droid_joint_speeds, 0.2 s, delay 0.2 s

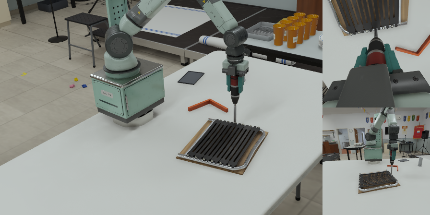R joints -49 43 -31 103 31 43 78, 438 188 186, 0 0 -100, -97 -23 0, 37. Camera 1361 -1194 1006, -62 63 -47, 74 67 -8

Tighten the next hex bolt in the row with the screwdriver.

[0.00, 0.00, 0.00, 0.00, -0.01, 0.01, 0.00, 1.00]
